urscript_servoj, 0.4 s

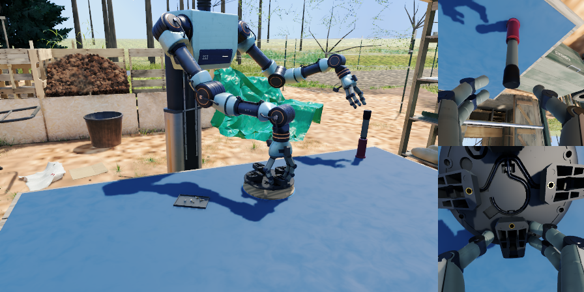R joints 35 -5 53 -3 -87 -64, 600 -190 827, 2 1 -100, 39 92 2, 50, tips 0 -33 145, 12 33 147, -12 33 146. L joints 27 33 84 38 -75 -98, 663 433 1023, 60 -5 -80, 9 100 0, 63, tips 0 41 145, 12 -40 147, -12 -39 146. Torso joints 796. Base. Camera 1095 -1095 1289, -62 72 -32, 76 65 0
servoj([0.6169, -0.0810, 0.9220, -0.0584, -1.5174, -1.1199]) # right
rq_move(155) # right
set_thumb([0.000, -0.033, 0.145]) # right
set_index([0.012, 0.033, 0.147]) # right
set_middle([-0.012, 0.033, 0.146]) # right
servoj([0.4702, 0.5769, 1.4660, 0.6574, -1.3147, -1.7161]) # left
rq_move(127) # left
set_thumb([0.000, 0.041, 0.145]) # left
set_index([0.012, -0.040, 0.147]) # left
set_middle([-0.012, -0.039, 0.146]) # left
set_torso([0.796])
set_base([0.000, 0.000, 0.0000])

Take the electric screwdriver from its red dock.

servoj([0.6042, -0.0843, 1.0033, -0.0618, -1.5857, -1.1229]) # right
rq_move(154) # right
set_thumb([0.000, -0.034, 0.145]) # right
set_middle([-0.012, 0.034, 0.146]) # right
servoj([0.4813, 0.5850, 1.4343, 0.6956, -1.3078, -1.7743]) # left
rq_move(126) # left
set_thumb([0.000, 0.042, 0.145]) # left
set_middle([-0.012, -0.040, 0.147]) # left
set_base([0.000, 0.000, 0.0002])
